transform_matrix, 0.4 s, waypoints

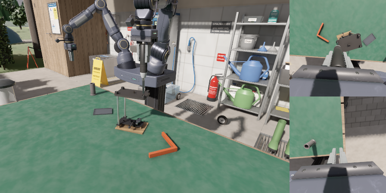R 397 -419 253, -1 0 -100, 0 -100 0, 11. L 487 423 376, -1 0 -100, 0 -100 0, 32. Base. Camera 1046 920 501, -70 -61 -37, -66 75 3
right matrix: 1.000 -0.003 -0.010 0.397 -0.003 -1.000 0.000 -0.419 -0.010 0.000 -1.000 0.253; gripper: 0.011
left matrix: 1.000 0.003 -0.013 0.487 0.003 -1.000 -0.003 0.423 -0.013 0.003 -1.000 0.376; gripper: 0.032
base: 0.000 0.000 0.000

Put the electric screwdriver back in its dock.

right matrix: 1.000 -0.003 -0.010 0.396 -0.003 -1.000 0.000 -0.419 -0.010 0.000 -1.000 0.253
left matrix: 1.000 0.003 -0.012 0.487 0.003 -1.000 -0.002 0.423 -0.012 0.002 -1.000 0.384; gripper: 0.000
